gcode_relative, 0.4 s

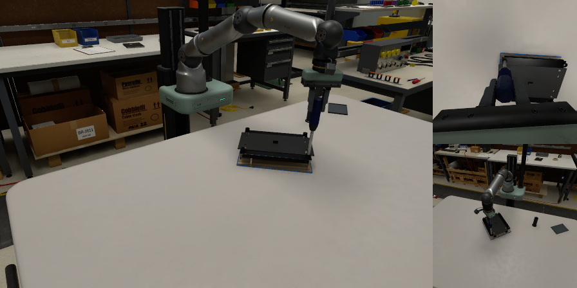R 737 36 233, 0 -1 -100, -62 -79 1, 29. Base. Camera 1289 -777 576, -71 53 -46, 60 80 1

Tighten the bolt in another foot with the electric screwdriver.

G91 G1 X0.7 Y1.3 Z-1.8 A0.0 B0.0 C0.0 S0.2
